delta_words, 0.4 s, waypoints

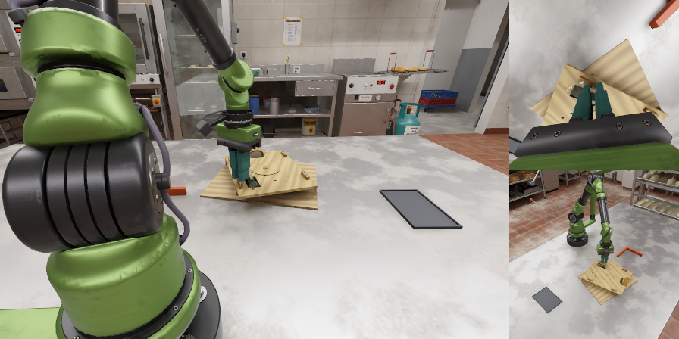R -38 255 517, 0 100 0, -80 1 60, 11. Camera 314, -1 43 90, 100 1 0

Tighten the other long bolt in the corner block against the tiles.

R left 4 up 1 away 1 ccw 36
